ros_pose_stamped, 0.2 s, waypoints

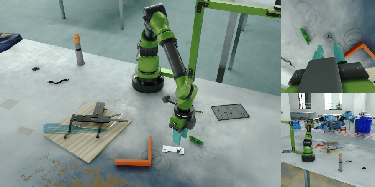R 367 285 68, -1 -1 -100, 96 -29 0, 35. Camera 1054 430 787, -73 -33 -60, -41 91 0
pose: {position: {x: 0.3673, y: 0.2846, z: 0.0679}, orientation: {x: 0.802, y: 0.597, z: -0.004, w: 0.001}}
gripper: {position: 0.0347}

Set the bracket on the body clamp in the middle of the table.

pose: {position: {x: 0.3692, y: 0.2877, z: 0.0629}, orientation: {x: 0.796, y: 0.605, z: -0.003, w: 0.001}}
